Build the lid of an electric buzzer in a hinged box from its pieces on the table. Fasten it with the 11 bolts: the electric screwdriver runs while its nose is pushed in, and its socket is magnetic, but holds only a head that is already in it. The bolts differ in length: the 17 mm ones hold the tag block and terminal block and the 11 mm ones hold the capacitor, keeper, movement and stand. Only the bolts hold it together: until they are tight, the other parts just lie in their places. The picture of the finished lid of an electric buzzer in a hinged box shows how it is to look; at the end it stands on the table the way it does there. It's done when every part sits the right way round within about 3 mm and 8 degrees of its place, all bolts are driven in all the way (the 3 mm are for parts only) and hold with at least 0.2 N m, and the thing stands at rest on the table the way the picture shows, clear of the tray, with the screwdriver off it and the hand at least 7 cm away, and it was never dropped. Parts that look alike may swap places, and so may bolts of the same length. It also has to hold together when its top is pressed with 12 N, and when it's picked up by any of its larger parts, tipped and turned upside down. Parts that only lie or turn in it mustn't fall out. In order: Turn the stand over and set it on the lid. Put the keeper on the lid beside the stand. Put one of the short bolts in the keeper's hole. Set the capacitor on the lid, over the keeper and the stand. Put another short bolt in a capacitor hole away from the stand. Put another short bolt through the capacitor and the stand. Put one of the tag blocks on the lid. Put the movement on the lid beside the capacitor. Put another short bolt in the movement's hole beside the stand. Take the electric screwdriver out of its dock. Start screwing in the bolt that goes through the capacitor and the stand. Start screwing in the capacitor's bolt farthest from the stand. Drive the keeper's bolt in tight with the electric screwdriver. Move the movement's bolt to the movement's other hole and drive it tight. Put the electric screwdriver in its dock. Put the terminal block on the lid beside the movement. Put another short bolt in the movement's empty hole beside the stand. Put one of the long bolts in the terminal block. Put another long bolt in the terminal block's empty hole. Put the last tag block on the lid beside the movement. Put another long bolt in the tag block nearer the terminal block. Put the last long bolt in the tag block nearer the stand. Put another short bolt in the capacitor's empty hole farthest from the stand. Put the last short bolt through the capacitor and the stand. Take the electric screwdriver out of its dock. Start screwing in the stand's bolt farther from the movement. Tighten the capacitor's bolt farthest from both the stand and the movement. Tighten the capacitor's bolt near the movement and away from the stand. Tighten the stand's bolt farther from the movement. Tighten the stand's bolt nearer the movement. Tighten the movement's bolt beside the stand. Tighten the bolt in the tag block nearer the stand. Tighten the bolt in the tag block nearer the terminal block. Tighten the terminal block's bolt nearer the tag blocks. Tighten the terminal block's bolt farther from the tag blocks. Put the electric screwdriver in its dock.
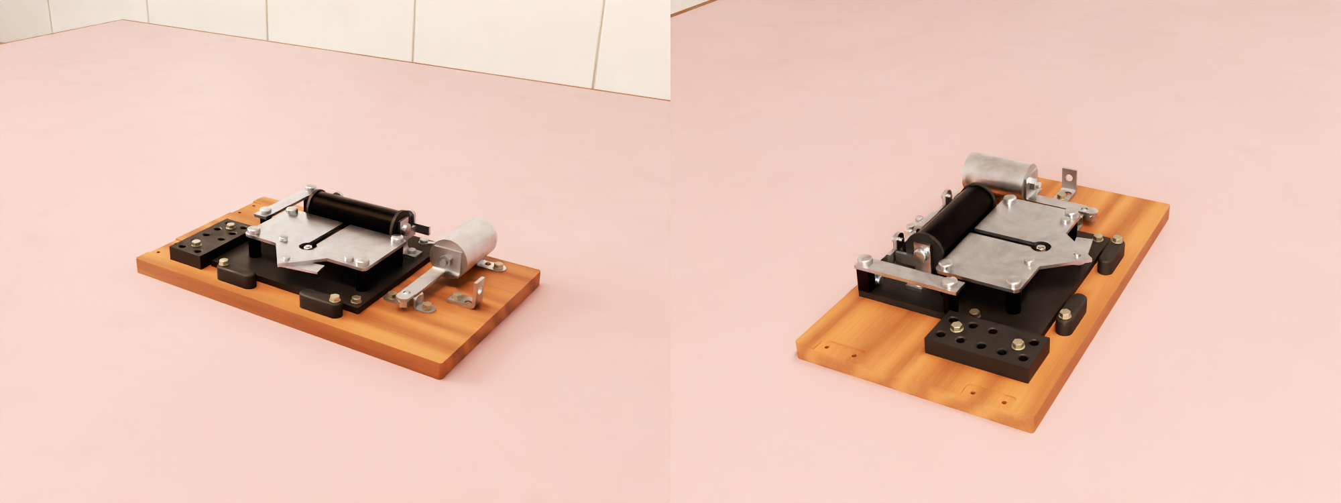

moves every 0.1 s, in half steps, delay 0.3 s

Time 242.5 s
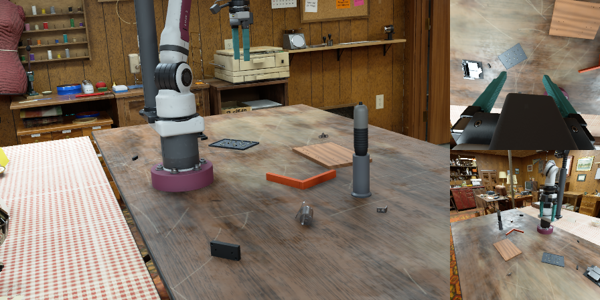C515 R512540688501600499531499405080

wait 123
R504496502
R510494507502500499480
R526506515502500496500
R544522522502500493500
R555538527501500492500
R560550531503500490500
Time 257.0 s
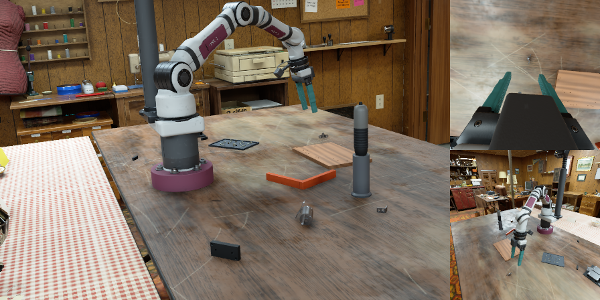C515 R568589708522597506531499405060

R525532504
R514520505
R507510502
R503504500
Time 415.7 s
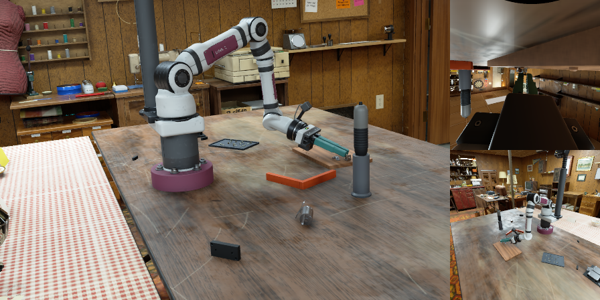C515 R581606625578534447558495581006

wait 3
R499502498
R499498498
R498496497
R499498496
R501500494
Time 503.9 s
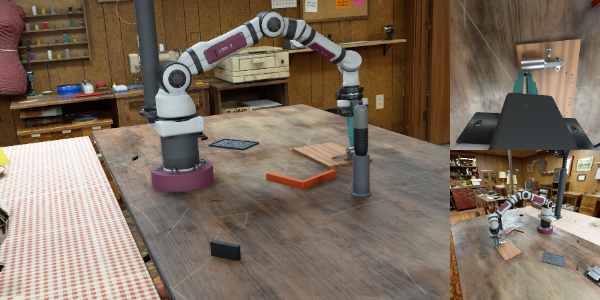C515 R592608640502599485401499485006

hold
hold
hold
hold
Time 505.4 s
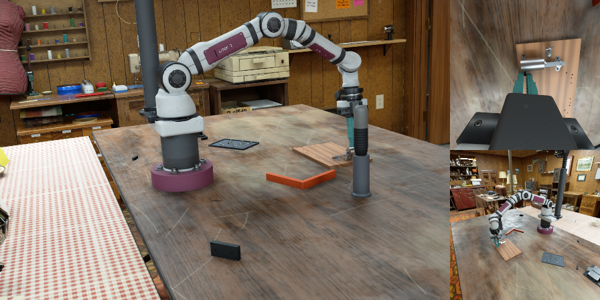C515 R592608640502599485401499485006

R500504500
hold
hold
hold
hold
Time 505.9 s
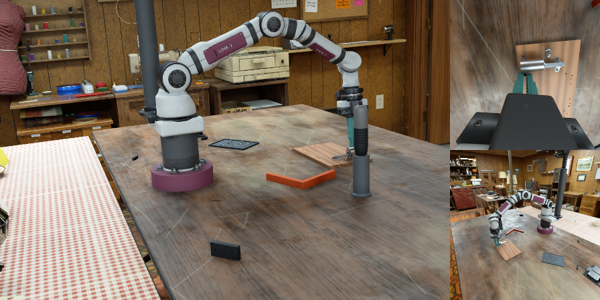C515 R592608640502599485401499485006

hold
hold
hold
hold
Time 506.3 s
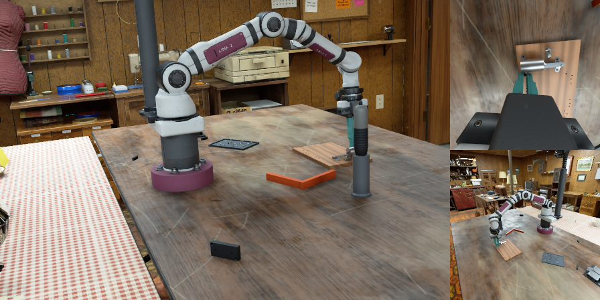C515 R592608640502599485401499485006

hold
R499500498
R500498500
hold
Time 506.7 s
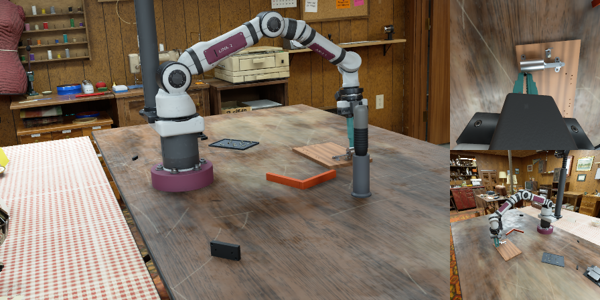C515 R592608640502599485401499485006

hold
hold
R502502499
R502504499
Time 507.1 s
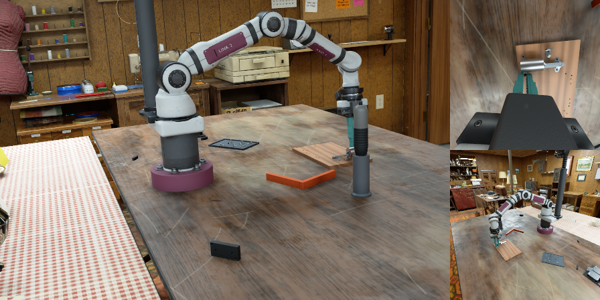C515 R592608640502599485401499485006

hold
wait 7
R500504500
R500506500
R500506500
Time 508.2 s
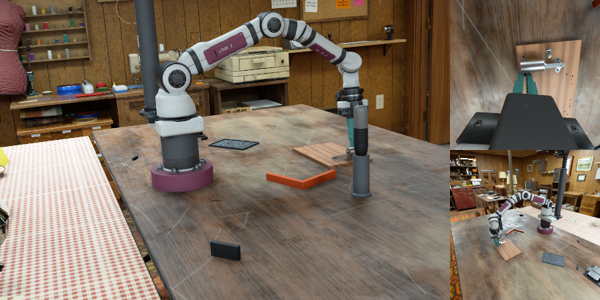C515 R592608640502599485401499485006

R500504500
R500504500
hold
hold
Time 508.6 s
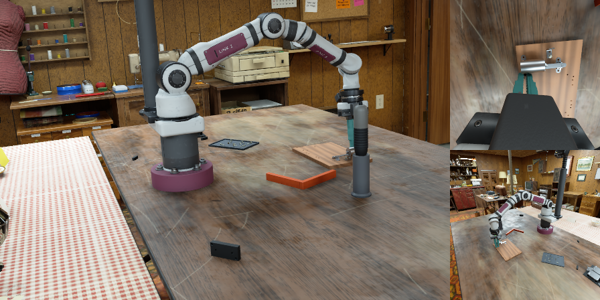C515 R592610640501599485401499485006

hold
hold
hold
hold
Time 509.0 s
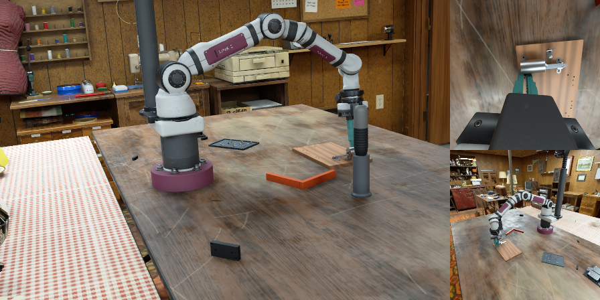C515 R592610640502599485401499485006

hold
hold
R500502500500500500508
hold
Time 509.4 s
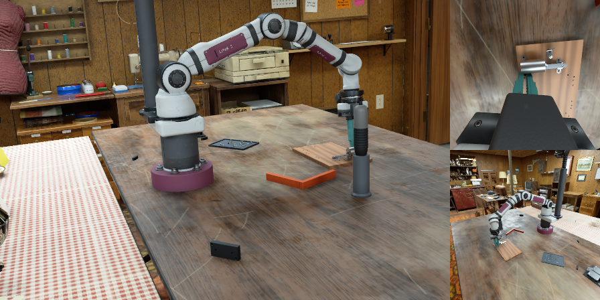C515 R592610640502599484401499485006

hold
hold
hold
hold
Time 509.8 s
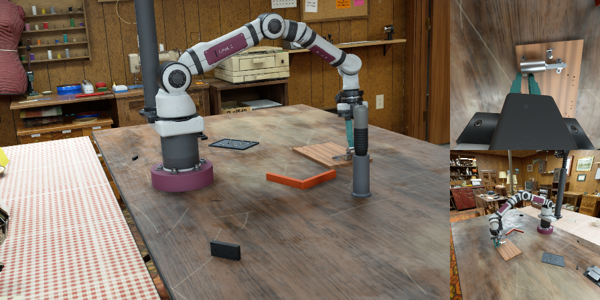C515 R592610640502599484401499485014

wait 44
R500496503
R499492506
R495488514500498500500
R489480523498496501500
R473476537498488501500
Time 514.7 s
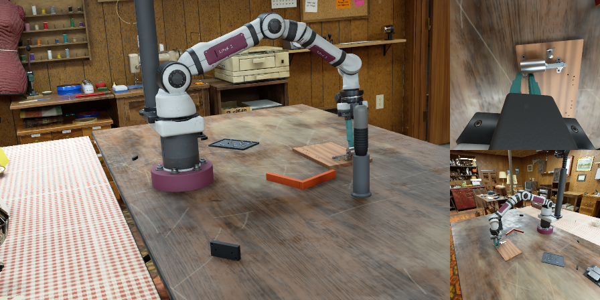C515 R592609640502599484401499485014

R453476554500476500500
R436482562501468502508
R431486561501464502500
R430490557500462503500
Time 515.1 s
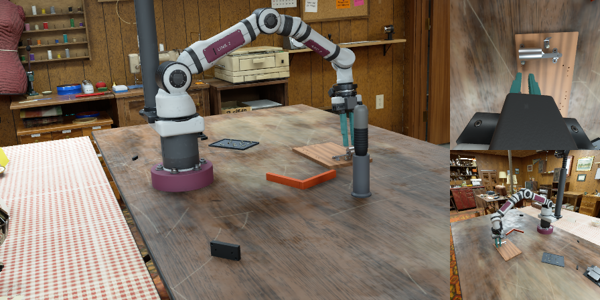C515 R588605646503599484402499478014

R431492551500462503500
R433494547500464503500
R436498545500464503500
R438502543500462503500
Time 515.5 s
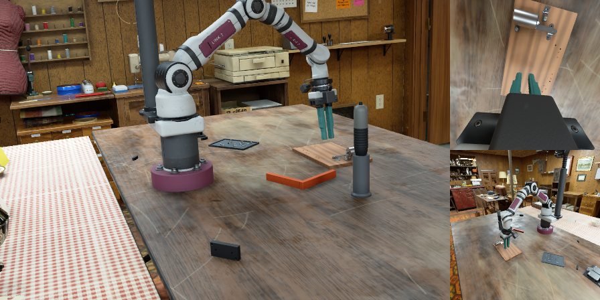C515 R573602659507599485412499453014

R438502541501462502500
R437500539501462502500
R438498538500464503500
R438498538500464503500
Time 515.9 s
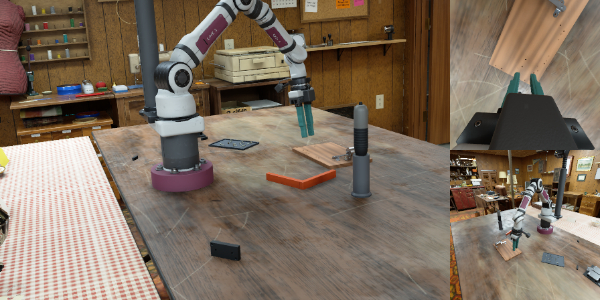C515 R561602668510599487426499433022

R440500534501464502500
R439500532502462503500
R439502532500462503500
R441500531500462503500
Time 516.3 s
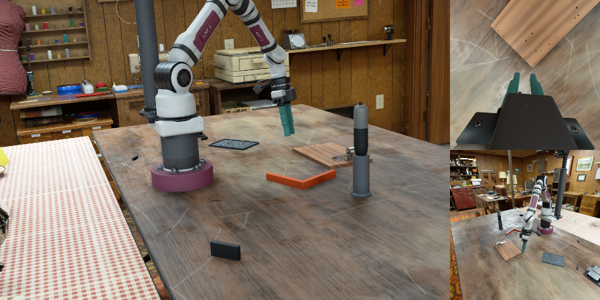C515 R545602677514599490450498413022

R443500530501462502500
R445500530501462502500
R445502530501464502500
R445502530500464503500
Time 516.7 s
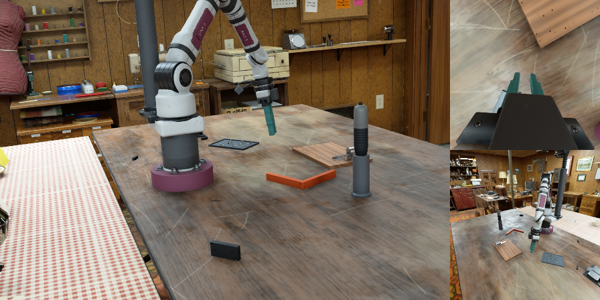C515 R534602683515599494473498404022

R447502529501464502500
R447506529501462502500
R446508532501462502500
R444510531501464502500
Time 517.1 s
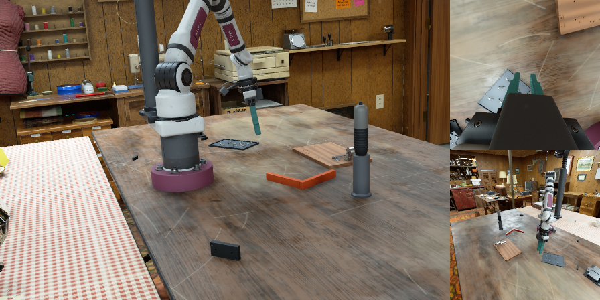C515 R522602689516599498500498400022

R445510530501464502500
R447510529501464502500
R449512528501464502500
R455512523501468502500
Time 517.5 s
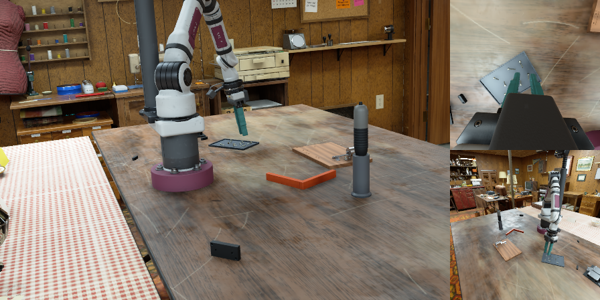C515 R508604697516599504531498405022

R465512520501474502500
R475512516501482502500
R484512509501490502500
R494508505500496500500
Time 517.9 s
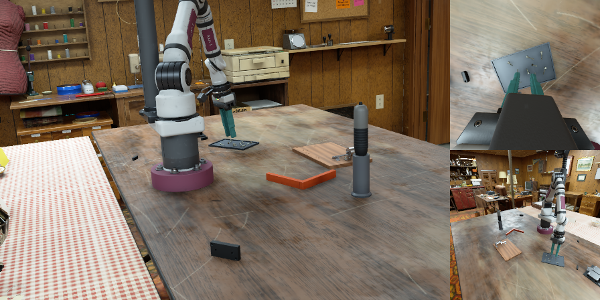C515 R498606702514599508554499416022

R497504502500498500500
hold
hold
hold
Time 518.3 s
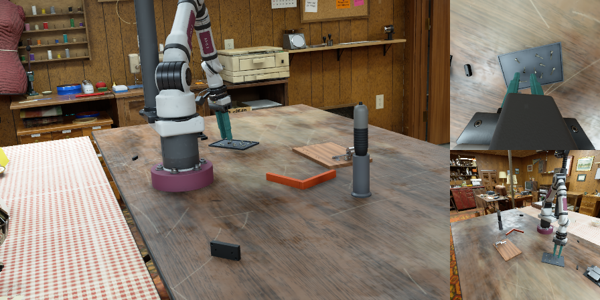C515 R495608704514599509559499419022

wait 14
R500500500500500500488
R500502500
R498508501
R498514501
R498516501
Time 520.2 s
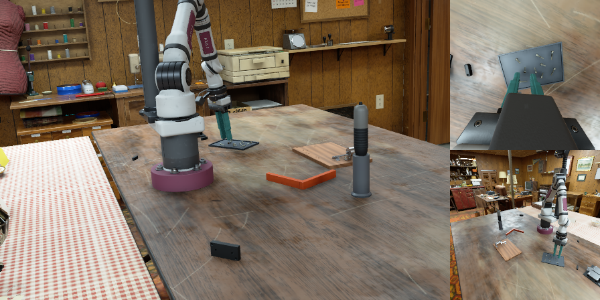C515 R495608704513599509559499420022

R500516500
R500514500
R500510500
hold
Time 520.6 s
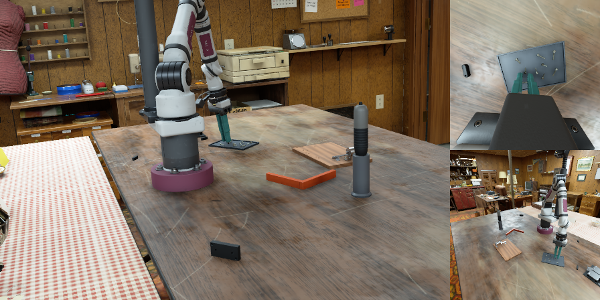C515 R495611704513599509559499420010

hold
R501502502500500500497
hold
hold
hold
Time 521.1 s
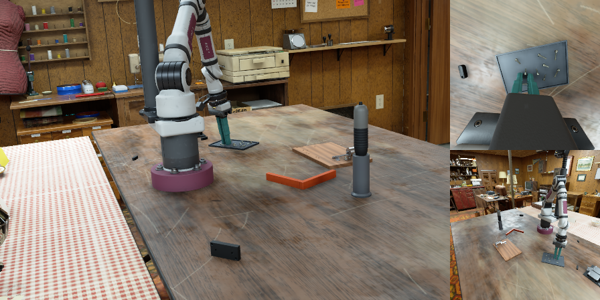C515 R495613704513599509559499420010

hold
hold
R499502498500500500497
hold
hold
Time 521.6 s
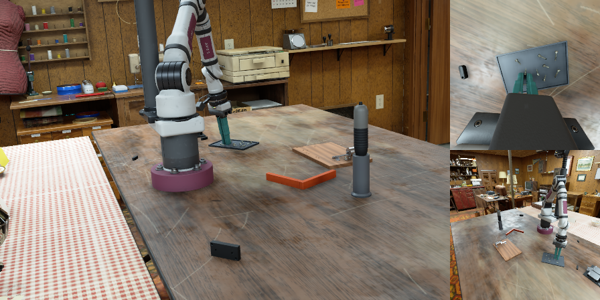C515 R495613704513599509559499420007

hold
hold
hold
hold
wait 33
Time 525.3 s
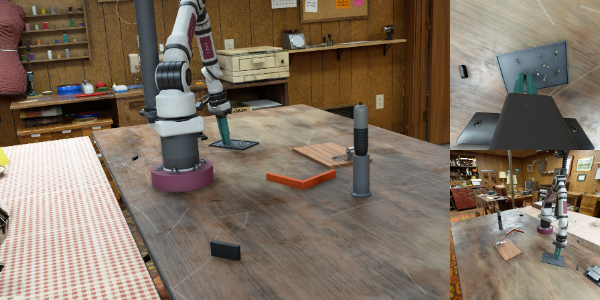C515 R495613704513599509559499420006

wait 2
R500498500
R502492499
R507480492497498502500
R515472484492494503500
R529472471486490505500
R542476462480486507500
R550482456476482508500
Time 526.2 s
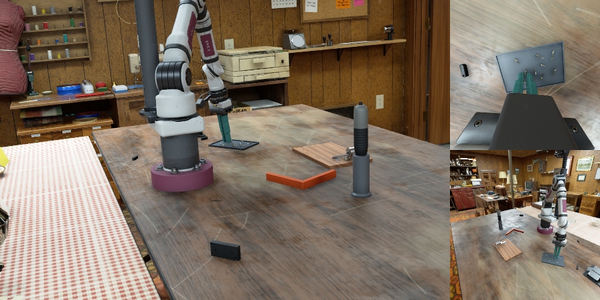C515 R496610703512599508560499420006

R554486453472480509500
R556490449470480510500
R559490449470480510500
R558492450470480510500
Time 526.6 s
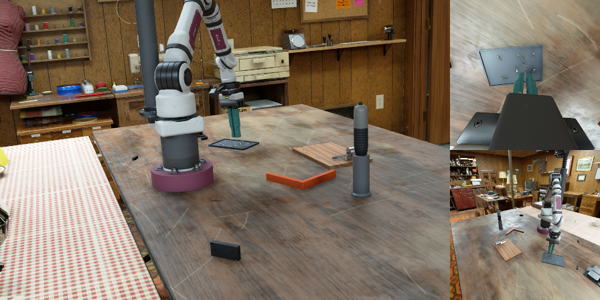C515 R505605695507600494570491429006

R553492451469478508500
R553492451469478508500
R553492451469478508500
R553494451470478510500
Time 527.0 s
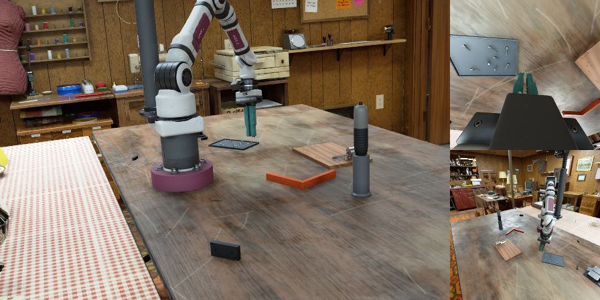C515 R517603684501596474580484443006

R552494452470478510500
R553494451469478508500
R552496449469478508500
R555500450469478508500
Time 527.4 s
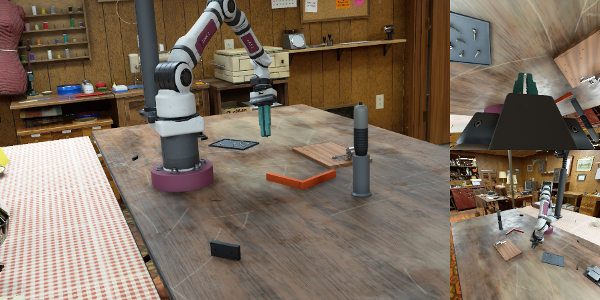C515 R528601674499589454590480461006

R556504449469478508500
R556504449470478510500
R558506447470478510500
R560508446470478507500
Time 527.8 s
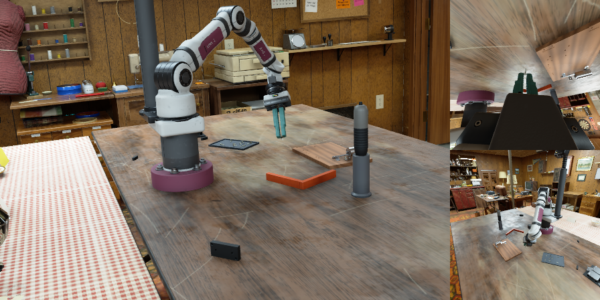C515 R538600664501578437595480478006

R560508446470476507500
R563506444470476510500
R566504441470476510500
R565508440472478509500
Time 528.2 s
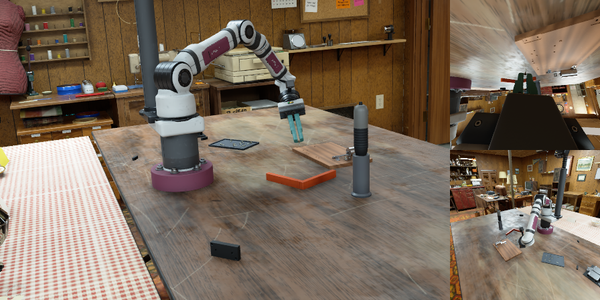C515 R552601652507561421599486499006

R559510442473480507500
R549512452476482505500
R538514467481484504500
R526512478488488504500
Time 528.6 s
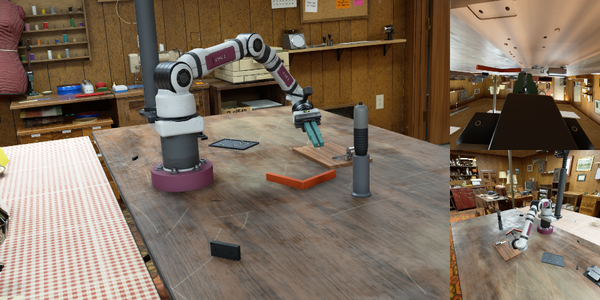C515 R564603640515547413599495514006

R515510487494494502500
R506506495
R502504499499498498500
hold
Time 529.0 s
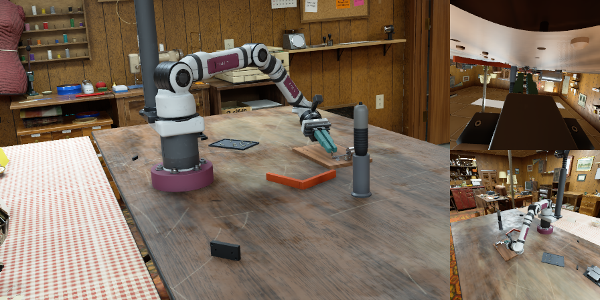C515 R572605632522535409597502525006

hold
hold
hold
hold
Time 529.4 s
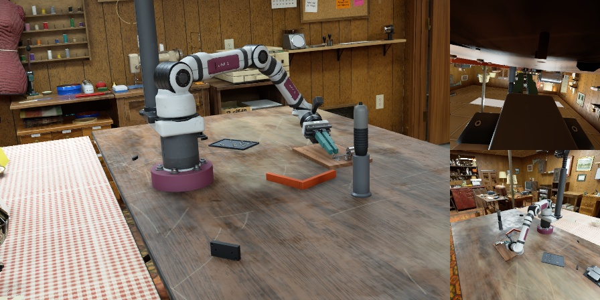C515 R573606632523534409597502525006

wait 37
R498502501
R500504503
R501504502
hold
hold
hold
hold
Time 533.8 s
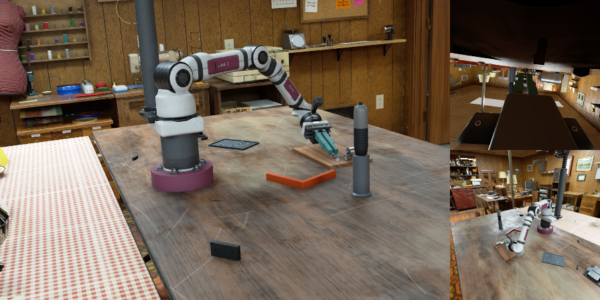C515 R573606632523534409597502525006

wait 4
R500502500
R501498502
R502496499
R502498496
hold
hold
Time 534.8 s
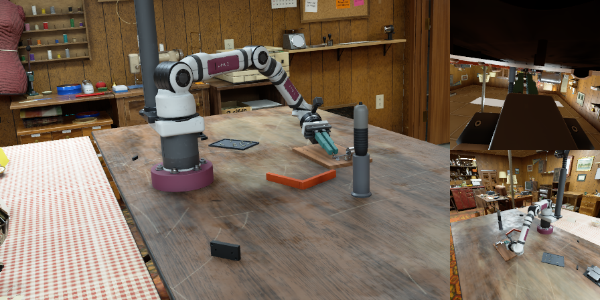C515 R573606632523534409597502525006

hold
R500504500
hold
hold
hold
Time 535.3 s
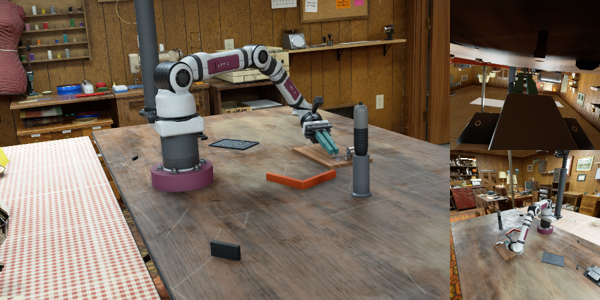C515 R573606632523534409597502525006

hold
hold
hold
hold
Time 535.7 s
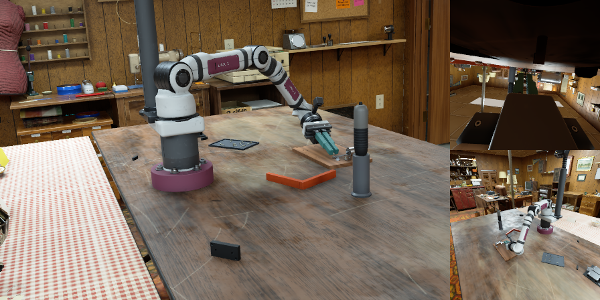C515 R573606632523534409597502525006

hold
hold
R499498498
hold
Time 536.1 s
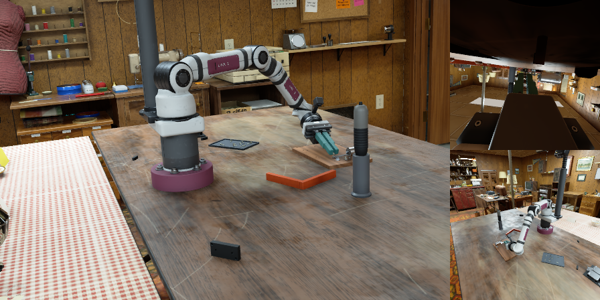C515 R573606632523534409597502525006

hold
R500500497
hold
R500502500
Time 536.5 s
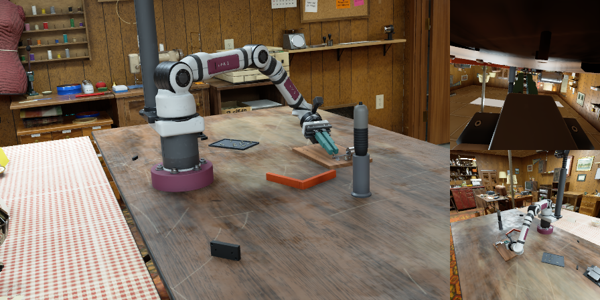C515 R573606631523534409597502525006

R500504500
R500504500
hold
hold
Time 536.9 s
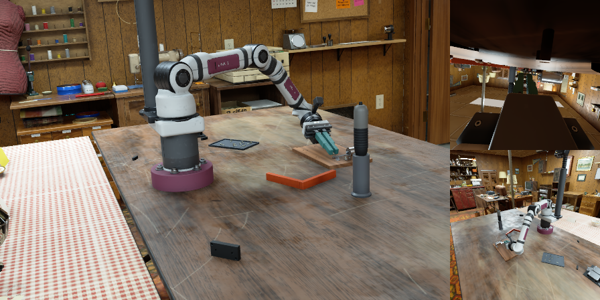C515 R573606631523534409597502525006

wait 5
R500502500
R502504499
R502506499
R500506500
